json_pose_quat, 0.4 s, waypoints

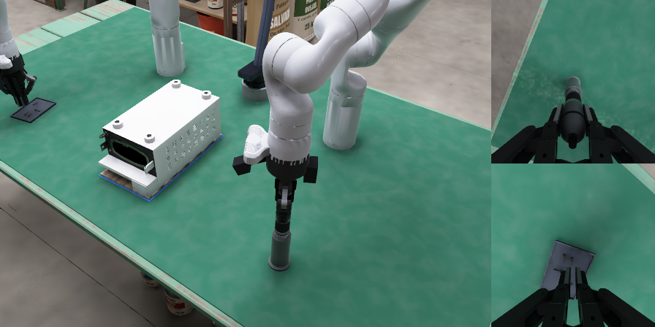R 521 -491 58, 0 0 -100, 56 -83 0, 7. L 524 432 173, 0 0 -100, -86 -50 1, 29. Camera 1078 749 826, -61 -45 -65, -60 80 1
{"right": {"position": [0.521, -0.491, 0.058], "rotation": [0.002, -0.957, -0.290, 0.000], "gripper": 0.007}, "left": {"position": [0.524, 0.432, 0.173], "rotation": [0.003, 0.867, -0.499, -0.001], "gripper": 0.029}}

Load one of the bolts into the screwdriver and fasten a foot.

{"right": {"position": [0.517, -0.492, 0.038], "rotation": [0.002, -0.961, -0.276, 0.001], "gripper": 0.008}, "left": {"rotation": [0.002, 0.867, -0.499, 0.000], "gripper": 0.000}}
